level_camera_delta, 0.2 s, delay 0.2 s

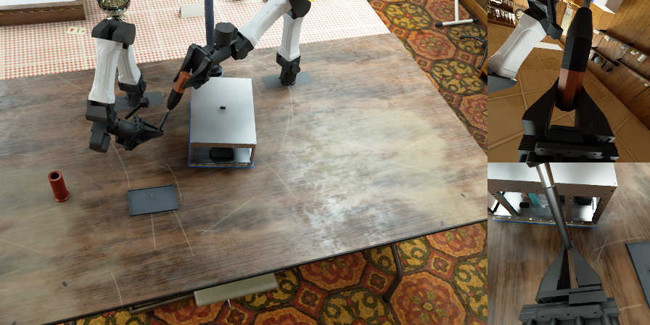R -165 1226 1093, 80 59 10, 24 -17 -96, 10. L -99 1043 1136, -64 -11 -76, 75 13 -65, 34. Camera 2071, 7 78 63, 100 -9 0

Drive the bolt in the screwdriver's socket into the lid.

R494500498500500499500 L502498501501500499489
